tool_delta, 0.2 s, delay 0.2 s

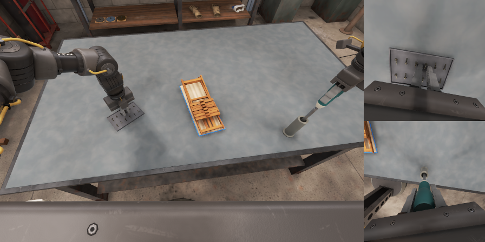R 474 420 355, 0 100 1, 87 0 50, 35. L -264 655 460, 0 100 0, 79 0 61, 12. Base. Head 0 58. Camera 670, 0 85 53, 100 0 0

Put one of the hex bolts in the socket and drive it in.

R502500465500500500465 L500500501500500500500 B500500500
